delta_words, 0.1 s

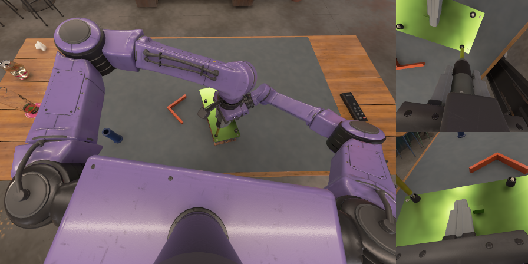R 116 639 345, -85 48 -21, -24 0 97, 0. L 88 478 235, 0 100 0, 37 0 -93, 33. Base. Camera 727, 0 93 36, 100 0 0

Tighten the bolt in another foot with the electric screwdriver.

R down 4 tipaway 0 open 1 L right 1 down 5 away 1 close 10 B500500500
